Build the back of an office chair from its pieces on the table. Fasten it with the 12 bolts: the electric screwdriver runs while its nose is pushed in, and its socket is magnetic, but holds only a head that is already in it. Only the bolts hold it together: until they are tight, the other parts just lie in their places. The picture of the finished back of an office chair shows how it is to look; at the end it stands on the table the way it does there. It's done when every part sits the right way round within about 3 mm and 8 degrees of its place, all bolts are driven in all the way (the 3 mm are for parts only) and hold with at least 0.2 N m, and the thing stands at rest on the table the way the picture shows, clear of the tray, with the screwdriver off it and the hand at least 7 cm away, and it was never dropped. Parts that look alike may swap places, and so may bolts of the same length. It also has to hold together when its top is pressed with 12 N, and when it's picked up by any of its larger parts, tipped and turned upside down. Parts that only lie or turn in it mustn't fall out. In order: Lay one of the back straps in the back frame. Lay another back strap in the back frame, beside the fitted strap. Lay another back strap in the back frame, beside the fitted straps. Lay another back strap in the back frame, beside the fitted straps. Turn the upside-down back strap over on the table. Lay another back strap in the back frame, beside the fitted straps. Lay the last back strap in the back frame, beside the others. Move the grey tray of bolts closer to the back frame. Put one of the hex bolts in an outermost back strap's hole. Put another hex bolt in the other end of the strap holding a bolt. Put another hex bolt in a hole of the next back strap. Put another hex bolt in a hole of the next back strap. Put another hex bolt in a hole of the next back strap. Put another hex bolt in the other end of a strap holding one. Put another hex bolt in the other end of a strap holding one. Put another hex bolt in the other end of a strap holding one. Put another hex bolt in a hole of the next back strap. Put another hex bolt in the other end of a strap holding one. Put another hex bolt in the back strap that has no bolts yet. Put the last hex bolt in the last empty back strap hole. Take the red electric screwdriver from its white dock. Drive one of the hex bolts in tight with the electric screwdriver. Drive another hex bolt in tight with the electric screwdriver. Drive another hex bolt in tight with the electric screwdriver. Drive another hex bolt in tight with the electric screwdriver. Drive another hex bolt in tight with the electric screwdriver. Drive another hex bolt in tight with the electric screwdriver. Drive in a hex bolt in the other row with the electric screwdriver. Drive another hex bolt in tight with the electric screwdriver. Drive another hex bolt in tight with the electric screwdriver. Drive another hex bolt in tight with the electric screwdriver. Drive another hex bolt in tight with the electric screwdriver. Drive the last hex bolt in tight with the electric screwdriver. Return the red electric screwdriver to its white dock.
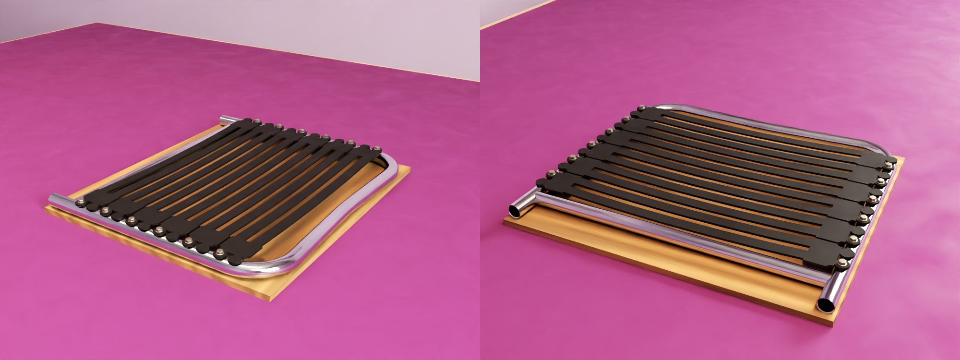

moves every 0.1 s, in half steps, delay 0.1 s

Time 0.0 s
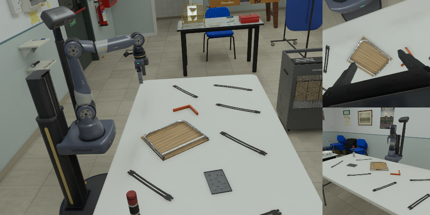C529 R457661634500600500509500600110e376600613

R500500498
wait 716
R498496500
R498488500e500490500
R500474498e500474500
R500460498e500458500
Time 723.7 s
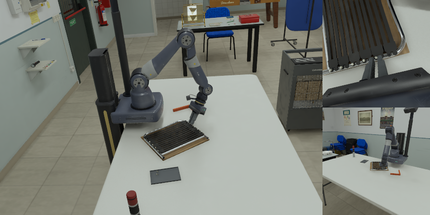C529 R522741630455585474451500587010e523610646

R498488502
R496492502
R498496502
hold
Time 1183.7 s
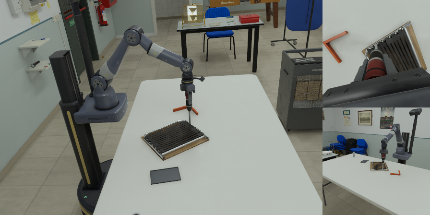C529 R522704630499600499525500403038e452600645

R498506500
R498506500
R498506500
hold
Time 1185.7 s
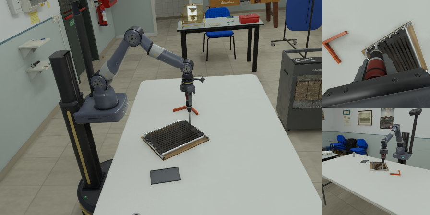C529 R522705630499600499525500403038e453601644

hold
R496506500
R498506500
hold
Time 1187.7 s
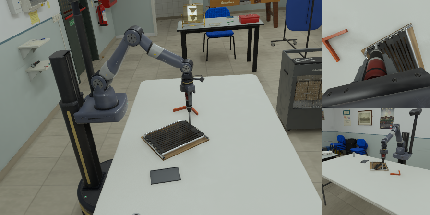C529 R522705630500600500530500405038e452600644

hold
hold
hold
hold
hold
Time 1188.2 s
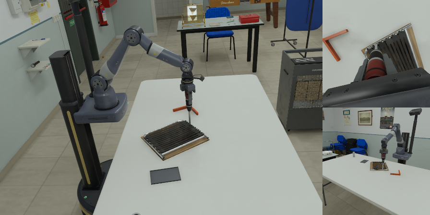C529 R522704630499600499530500405038e452600645

hold
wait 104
R498490498500506500500
R498484494500510498500
R497486482502506492500
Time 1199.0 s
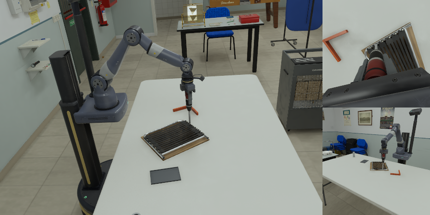C529 R522703630500600499527500404038e452600645

R495492472503502488500
R493492468503502484500
R493494470503500484500
R495496480
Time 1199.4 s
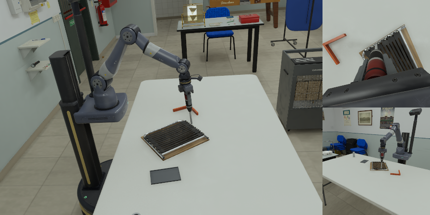C529 R521702624509600502525499403038e448597642

R501500488
R502502494
R500502498
R498500500
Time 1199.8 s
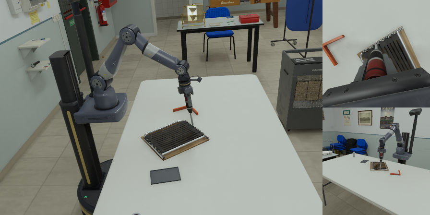C529 R522703622511599502526499403038e447597640

R496498500
hold
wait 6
R498498498
hold
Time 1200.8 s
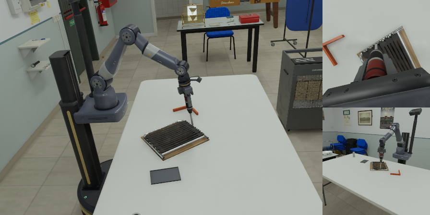C529 R521703622511599502526499403038e448597640

R498500498
hold
R498500500
hold
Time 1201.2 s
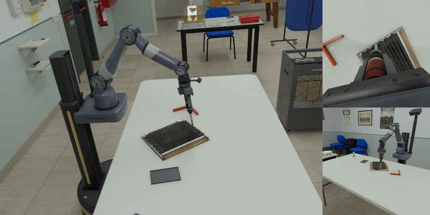C529 R521704621511599502526499403038e448597640

R500500500
hold
R500502500
hold
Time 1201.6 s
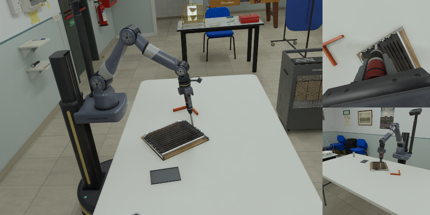C529 R522704621511599502526499403038e448597640

hold
hold
hold
hold
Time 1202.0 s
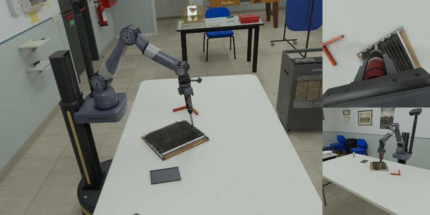C529 R522704622511599502526499403038e448597640

hold
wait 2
R498502500
R498504500
R498504500
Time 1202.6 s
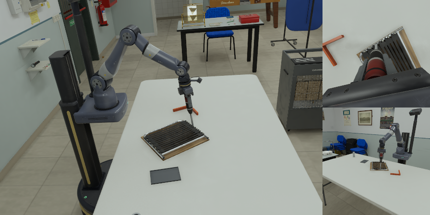C529 R522704622511599502526499403038e448597640

R498506500
hold
hold
hold
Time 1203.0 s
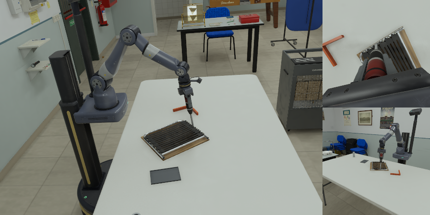C529 R522704622512599503526500403038e448597640

hold
R498502498
hold
hold
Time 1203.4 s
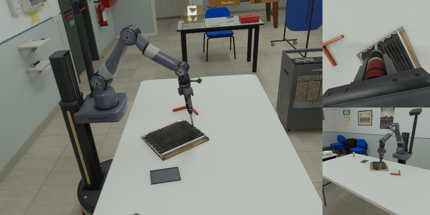C529 R522705622512599502526499403038e448598640

R498500500
hold
hold
hold
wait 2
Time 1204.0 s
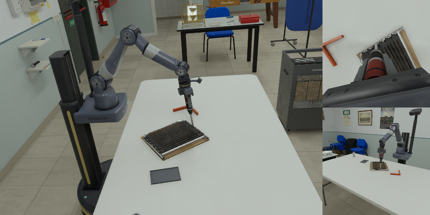C529 R522704622511599502526499403038e448597640

hold
hold
R500498500500500502500
R504496500498500504500
R506496502498500506500
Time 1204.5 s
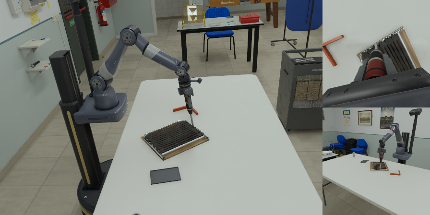C529 R522704622511599502526500403038e448598640

R508496502498500508500
R508496504496500508500
R508496504496500508500
R508498504498500506500
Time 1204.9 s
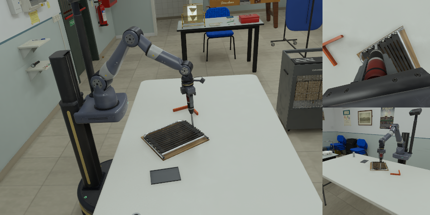C529 R524704622505600501526500403038e452600640

R506498502498500506500
R504498502
R502498500500500502500
R500498498500500502500
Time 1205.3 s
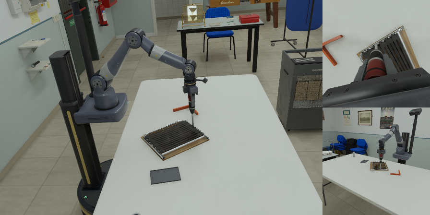C529 R526704623501600500526499403038e454603641

R500498498
hold
hold
hold
